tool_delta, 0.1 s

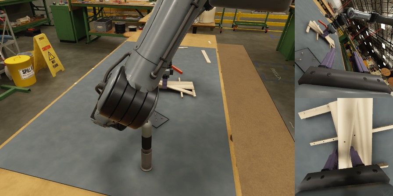R 112 591 1073, -1 100 -1, 10 1 100, 38. L 12 438 716, 55 0 84, 59 -71 -39, 52. Base. Camera 626, 0 54 84, 100 -1 0

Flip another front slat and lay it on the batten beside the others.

R500500501500500499499 L500500500
